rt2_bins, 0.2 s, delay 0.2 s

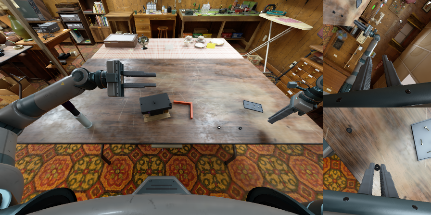R 460 -611 836, 0 14 -99, 70 -71 -10, 15. L 475 31 1089, -1 -100 0, 71 -1 70, 27. Base. Head 0 50. Camera 131 -2 1337, 64 0 -77, 0 -100 0

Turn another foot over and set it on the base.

0 130 163 142 148 128 128 237 128 128 128 128 128 128 202 128 128 128 128 128
